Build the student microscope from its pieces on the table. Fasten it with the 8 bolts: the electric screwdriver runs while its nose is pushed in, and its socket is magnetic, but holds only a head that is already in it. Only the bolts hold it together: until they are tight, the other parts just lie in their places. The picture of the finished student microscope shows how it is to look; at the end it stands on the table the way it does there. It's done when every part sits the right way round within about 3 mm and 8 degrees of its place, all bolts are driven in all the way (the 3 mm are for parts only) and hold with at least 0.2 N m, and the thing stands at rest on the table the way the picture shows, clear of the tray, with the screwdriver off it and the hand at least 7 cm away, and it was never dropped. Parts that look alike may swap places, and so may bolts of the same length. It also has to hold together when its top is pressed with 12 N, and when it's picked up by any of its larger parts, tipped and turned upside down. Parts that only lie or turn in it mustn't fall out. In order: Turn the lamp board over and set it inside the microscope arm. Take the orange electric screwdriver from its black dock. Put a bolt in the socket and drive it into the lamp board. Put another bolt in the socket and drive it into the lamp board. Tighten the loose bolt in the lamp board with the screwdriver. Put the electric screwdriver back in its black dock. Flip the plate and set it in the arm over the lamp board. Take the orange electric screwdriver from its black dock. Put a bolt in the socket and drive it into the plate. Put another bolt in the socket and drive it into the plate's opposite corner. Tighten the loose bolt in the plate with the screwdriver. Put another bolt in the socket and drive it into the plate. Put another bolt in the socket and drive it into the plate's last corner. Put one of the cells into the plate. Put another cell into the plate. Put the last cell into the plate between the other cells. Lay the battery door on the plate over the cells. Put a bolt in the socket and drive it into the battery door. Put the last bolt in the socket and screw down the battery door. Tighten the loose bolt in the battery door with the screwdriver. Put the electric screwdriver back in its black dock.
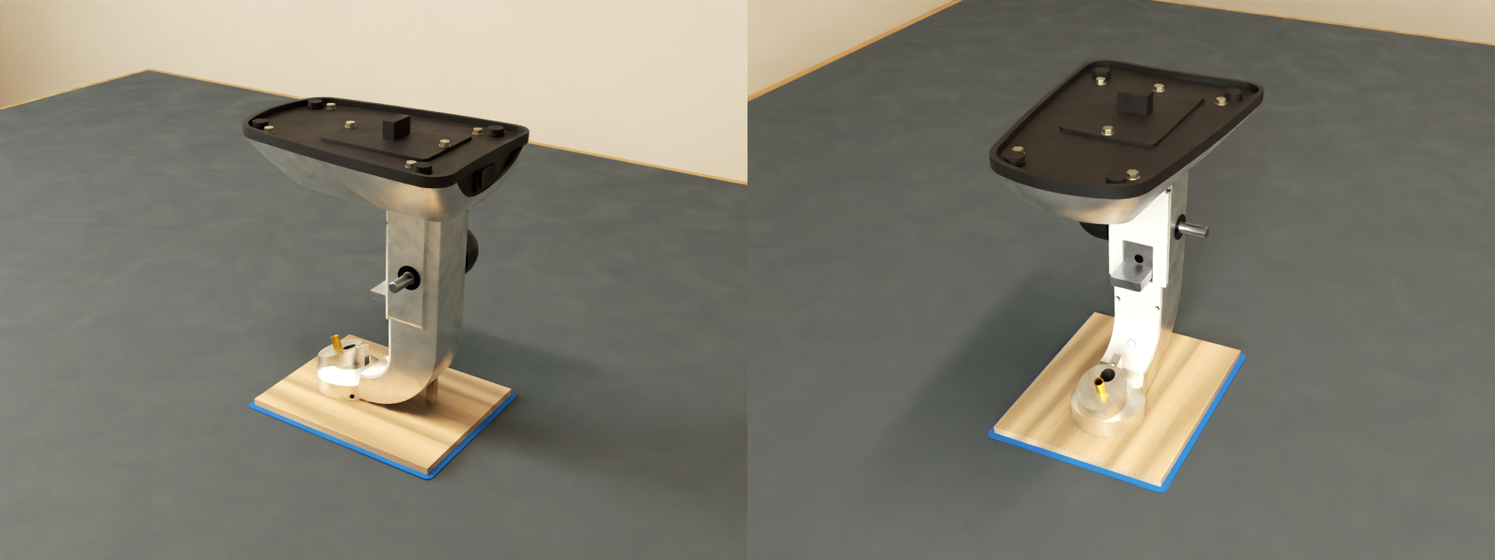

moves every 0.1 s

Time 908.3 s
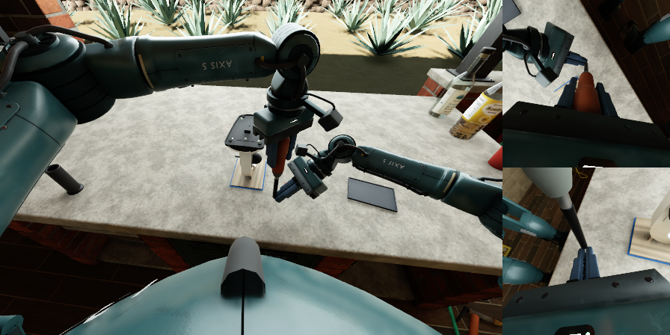C546 R517609324427563474467501594002e609563286 L515572325502600499418501442034e441520307

L501500500500487500500
L501500500500487500500
L500500500500487500500
L499500500500487499500
L499500500500487499500
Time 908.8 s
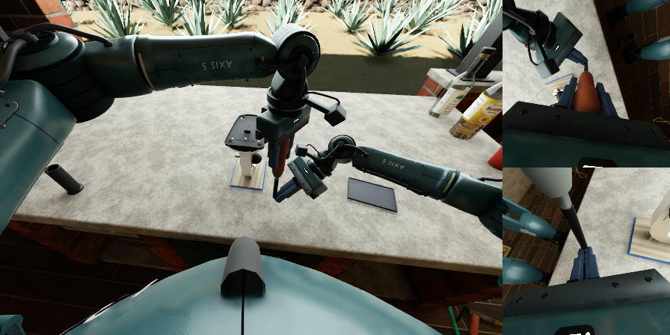C546 R517610324427563474467501594002e609563286 L515572325502600499434501425034e441520307

L500500500500486500500
L500500500500486500500
L500500499501487500500
L500500499501487500500
L500500500500487500500
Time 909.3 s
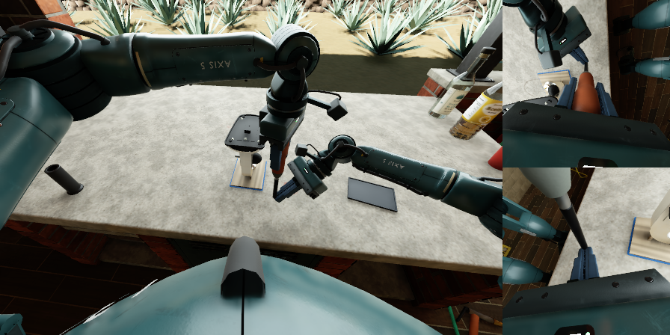C546 R517610324427563474467501594001e609563286 L515572324502600500454501411034e441519307

L500500501500487500500
L500499501500487500500
L500499501500487500500
L500500499501490500500
L500500499
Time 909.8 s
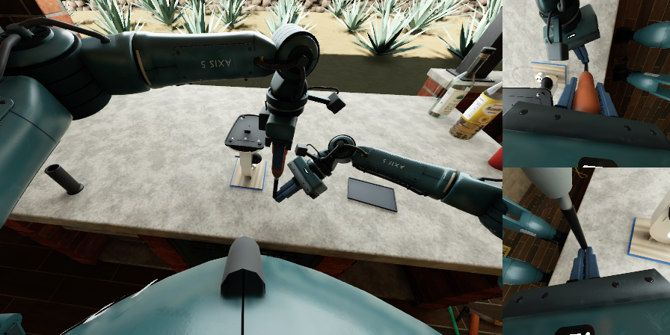C546 R517610324427563474467501594002e609563286 L515572325502600499474500403034e441518307

hold
hold
hold
Le499514502
hold
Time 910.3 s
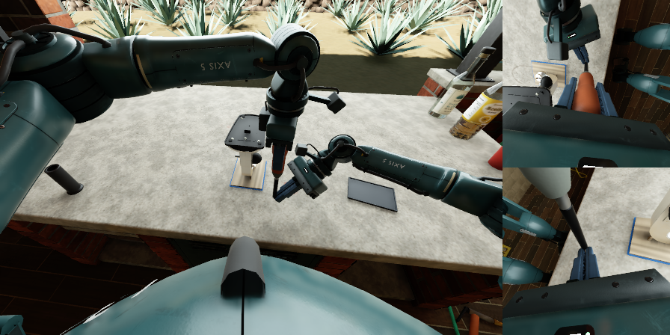C546 R517609324427564474467501594002e609562286 L515572324502600500476501403034e441520307

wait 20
R500500500500500500514
R500500500500500500508
hold
hold
hold
hold
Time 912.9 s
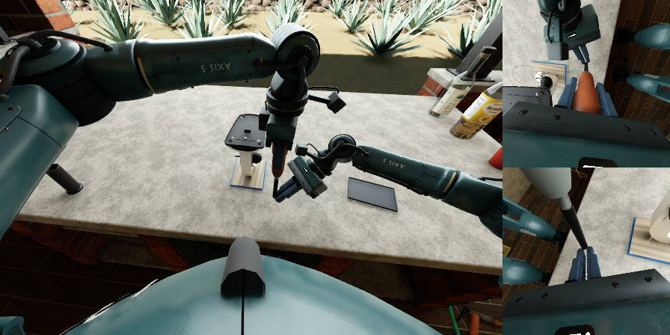C546 R517609324427564474467501594005e609563286 L515572324502600500476501403034e441521307

hold
hold
hold
R502500500 L500497500
R505500501 L500494500
R511500503 L501487499
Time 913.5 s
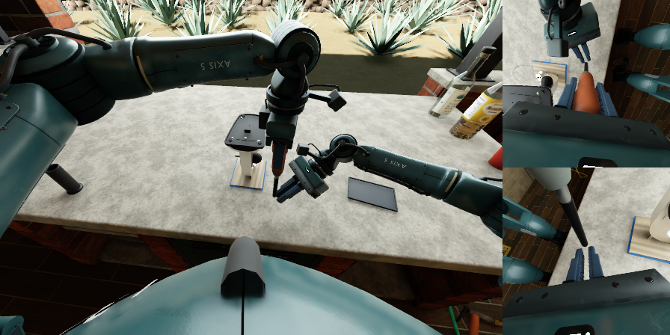C546 R518609325427563474467501594010e609562286 L515570325502600501476501403034e441521307

R515500505 L501482499
R516500505 L501483500
R512500503 L500487500
R506499502 L500493500
hold
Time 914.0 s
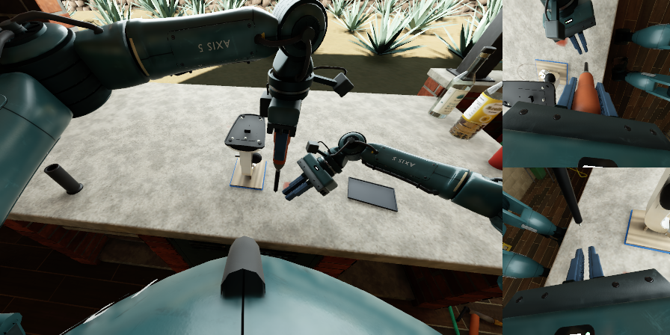C546 R524609326427563474467501594010e611562284 L515564324502600501476501403034e442518307

hold
hold
hold
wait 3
B500502492
B500505477
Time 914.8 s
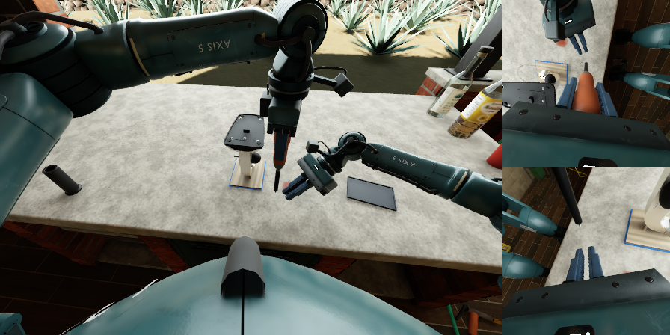C546 R524609326427563474467501594010e611562284 L515564324502600501476501403034e442518307

B500510458
B501513444
B501515437
B501514438
B500512445
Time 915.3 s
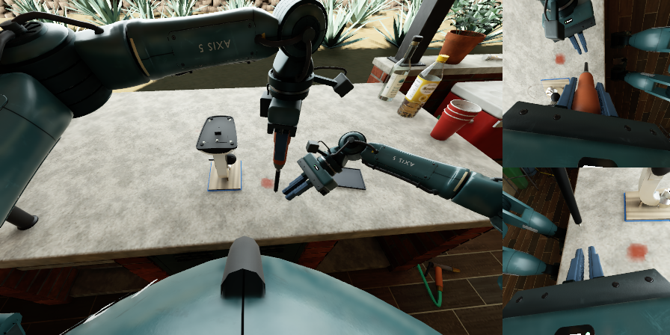C546 R524609326427563474467501594010e610561286 L515564324502600500476501403034e441518305

B500509458
B500505477
hold
hold
hold
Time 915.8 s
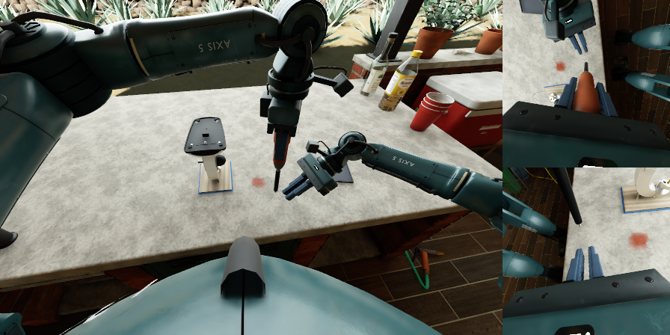C546 R524609326427563474467501594010e611562284 L515564324502600501476501403034e442518307

hold
hold
hold
hold
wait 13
L499497501
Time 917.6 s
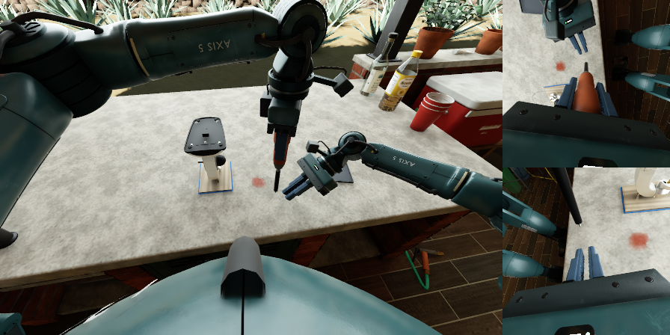C546 R524609326427563474467501594010e611562284 L515564324502600501476501403034e442518307

L497495502500499500500
L494489505500498500500
L490482508500497500500
L485475511500496500500
L481470515500495500500
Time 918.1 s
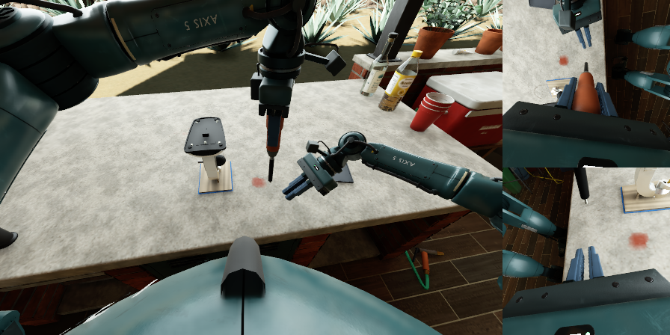C546 R524609326427563474467501594010e611562284 L510556328502600500481501402034e439515306

L479467518500494500500
L478465521500493500500
L475467523500493500500e491480493
L472471525500494500500e489479491
L468477525501494500500
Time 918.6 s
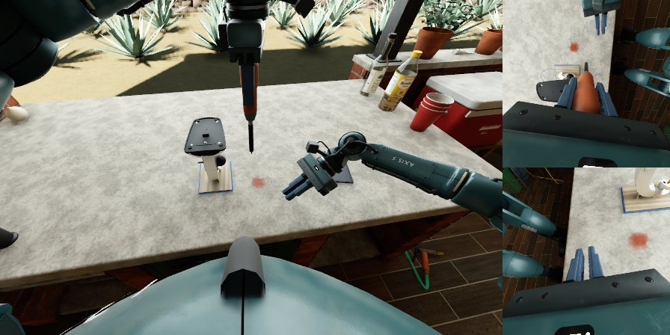C546 R524609327427563474467501594010e611562284 L498542339502600500491500400034e434506303

L467483527501493500500
L465487530500493500500
L463491530500493500500
L463492530500493500500
L463492530501493500500
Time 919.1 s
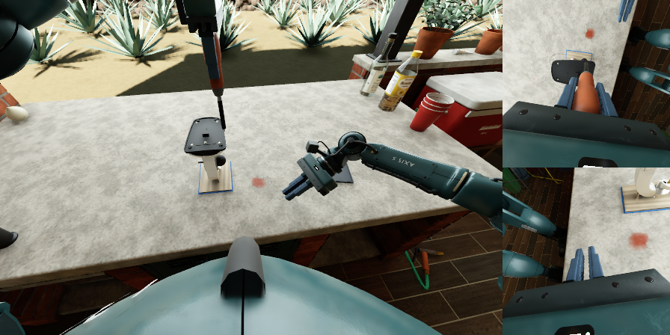C546 R524609326427563474467501594010e611562284 L478535355503600500505500400034e430504301

L466494528501494500500
L470497527500494501500
L475500521500495501500
L481501516500497500500
L487502510501498500500
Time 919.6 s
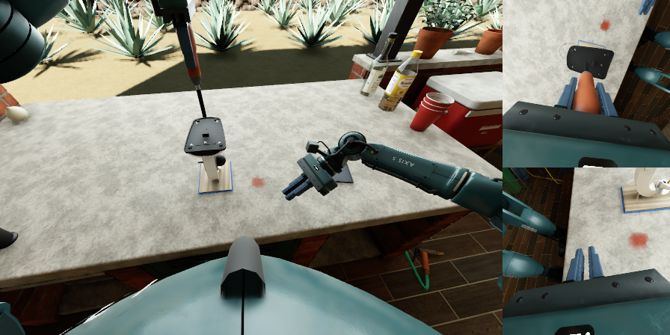C546 R524609326427563474467501594010e611562284 L464534366503600501513501401034e432505302

L493503505
hold
L500500500
hold
hold
L500499500
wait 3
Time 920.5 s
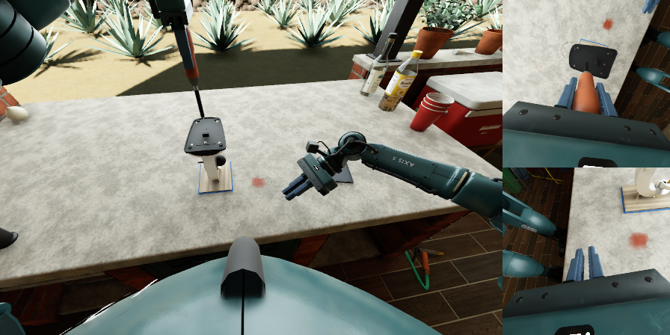C546 R524609326427563474467501594010e611562284 L463535367502600502514501401034e432505302

hold
hold
hold
hold
hold
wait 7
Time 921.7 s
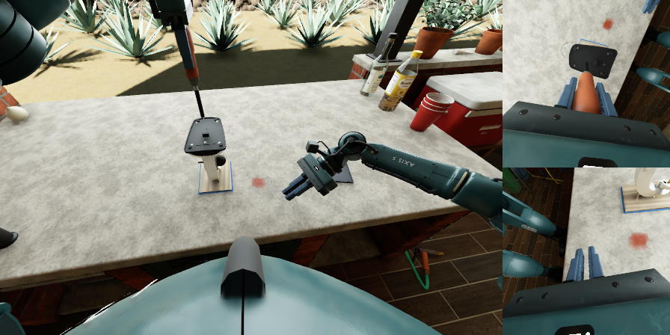C546 R524609326427563474467501594010e611562284 L463535367502600502514501401034e432505302

hold
hold
hold
hold
hold
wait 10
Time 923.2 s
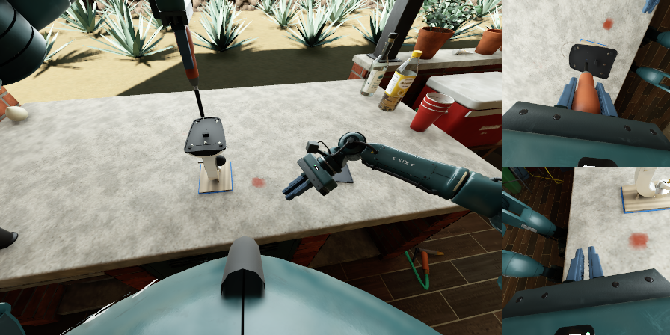C546 R524609326427563474467501594010e611562284 L463535367502600502514501401034e432505302

hold
hold
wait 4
L500500500
L500502500
L500504500
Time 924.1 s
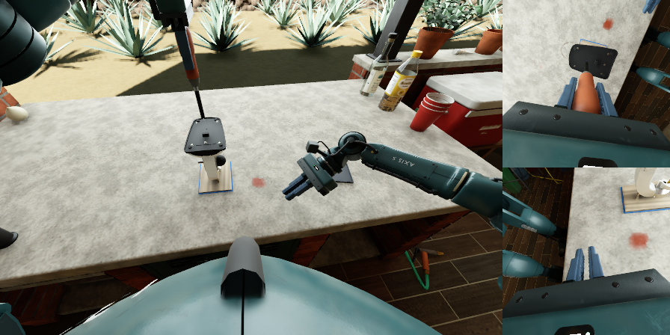C546 R524609326427563474467501594010e611562284 L463536367502600502514501401034e432505302

L500505500
L500506499
L500506499
L501506499
L501506500
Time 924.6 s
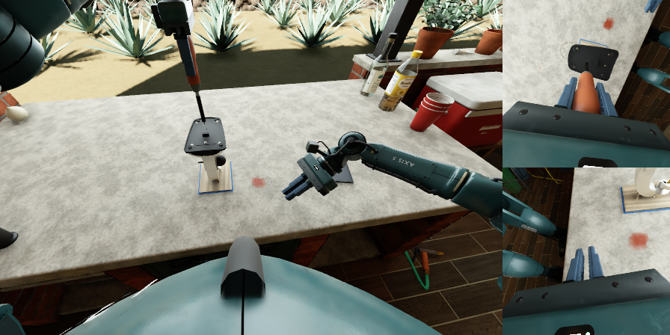C546 R524609326427563474467501594010e611562284 L463539367502600502514501401034e430507302

L501506500
L500505500
L501504500
L501503500
L501502499
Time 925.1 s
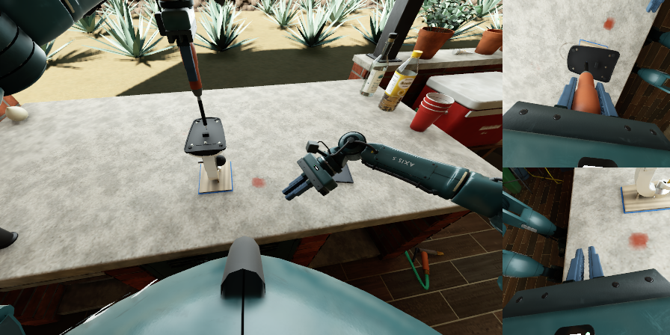C546 R524609326427563474467501594010e611562284 L464542367502600502514501401034e429508303

L500502499
L500502500
hold
L500501500
L500501499
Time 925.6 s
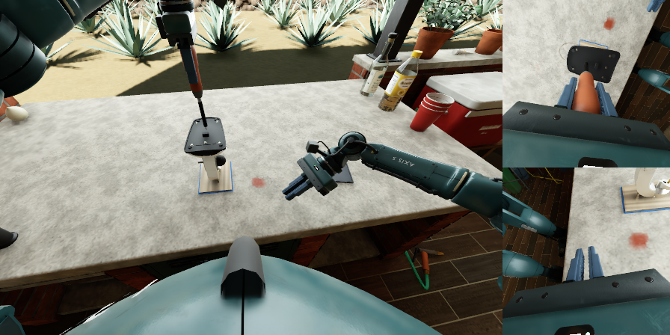C546 R524609326427563474467501594010e611562284 L464543367502600502514501401034e428509303

L500501500
L500501500
L501502500
L500499500
hold
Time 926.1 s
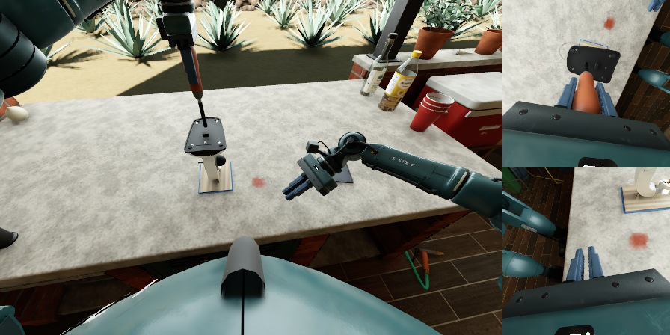C546 R524609327427563474467501594010e611562284 L464544367502600502514501401034e428509303

hold
hold
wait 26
L500500499
L501500499
L501501499
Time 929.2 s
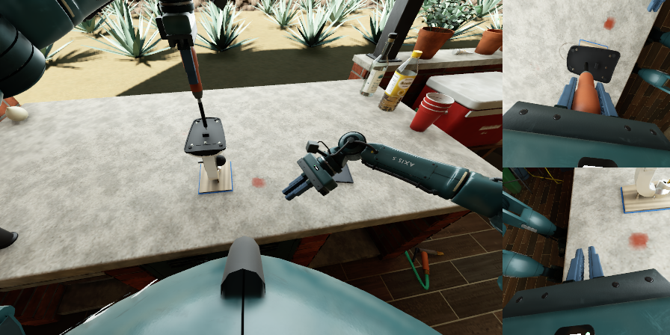C546 R524609326427563474467501594010e611562284 L464544367502600502514501401034e428509303

hold
L501500500
hold
L501500500
L500500501
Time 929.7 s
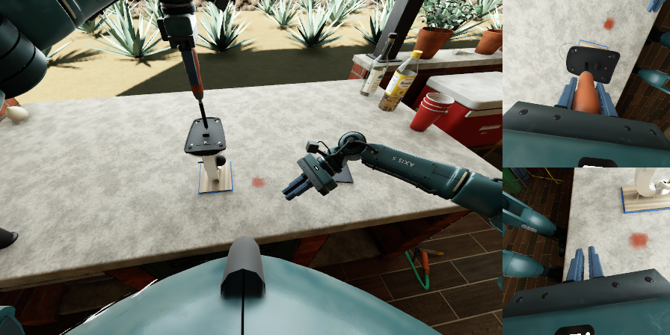C546 R524609326427563474467501594010e611562284 L464544367502600502514501401034e428510303

L499500500
L499500499
L499500499
L500500499
L501500499
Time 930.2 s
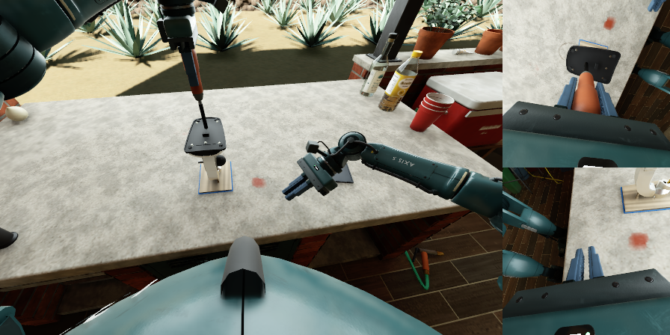C546 R524609326427563474467501594010e611562284 L464545367502600502514501401034e427510303

hold
L501500500
L501500501
hold
L500500500
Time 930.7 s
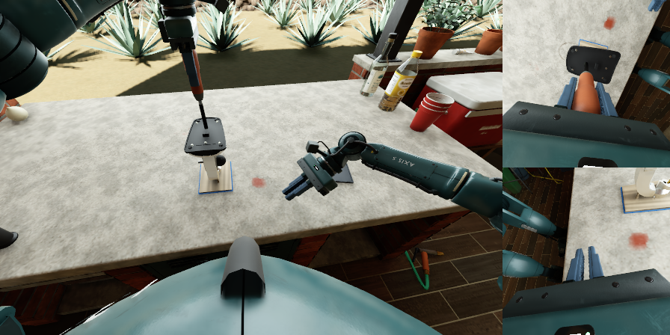C546 R524609326427563474467501594010e611562284 L464545367501600501514501401034e428510303

hold
hold
hold
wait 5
Le501507502
hold
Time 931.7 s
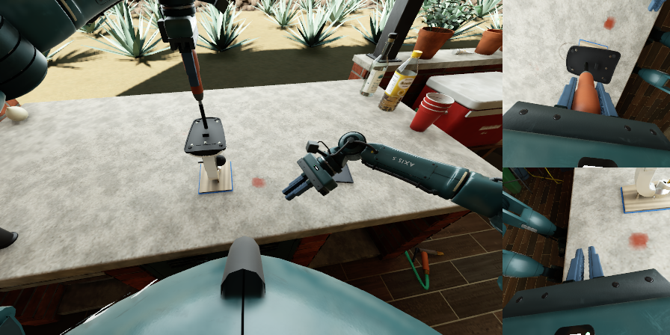C546 R524609327427563474467501594010e611562284 L464545367502600502514501401034e428511303

hold
hold
hold
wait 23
L500501500
L500502500
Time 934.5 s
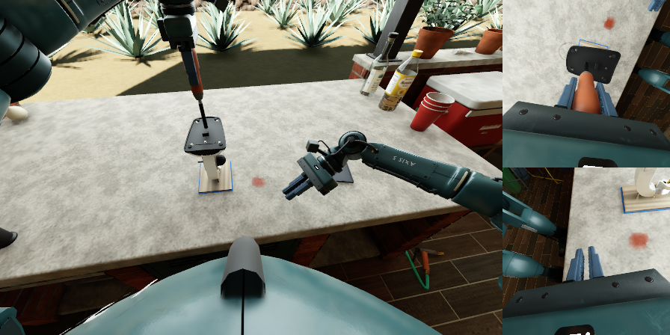C546 R524609327427563474467501594010e611561284 L464544367502600502514501401034e428511303

L500503500
hold
hold
L500504500
hold
hold
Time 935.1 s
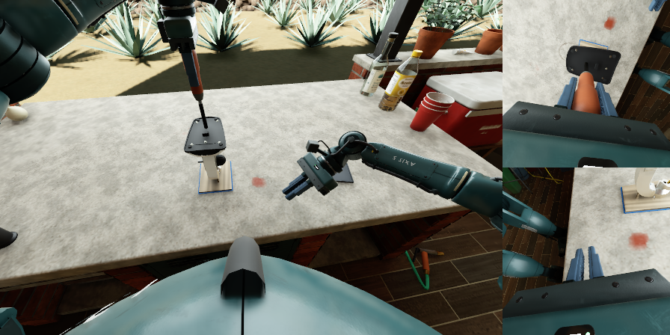C546 R524609327427563474467501594010e611561284 L464545367502600502514502401034e427511304

hold
hold
L500504501
hold
hold
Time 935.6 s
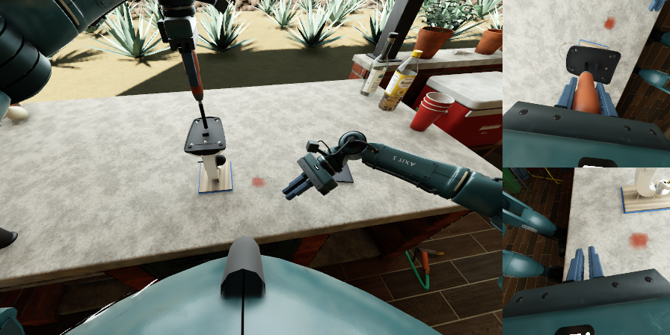C546 R524609327427563474467501594010e611561284 L464545367502600502514502401034e427512304

hold
hold
L500504500
hold
hold
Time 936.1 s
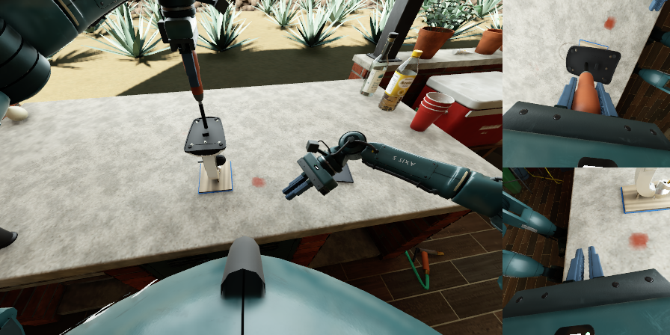C546 R524608327427563474467501594010e611561284 L464545367502600502514502401034e427512304

hold
hold
hold
L500504501
hold
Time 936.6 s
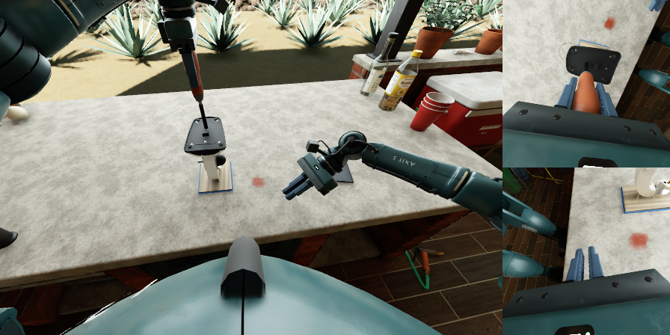C546 R524608327427563474467501594010e611561284 L464545367502600502514502401034e427512304

hold
hold
L500504500
hold
hold
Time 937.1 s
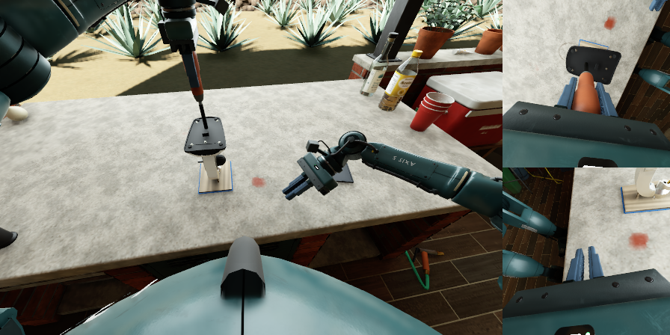C546 R524608327427563474467501594010e611561284 L464546367502600502514502401034e427512304

hold
hold
hold
L500504500
hold
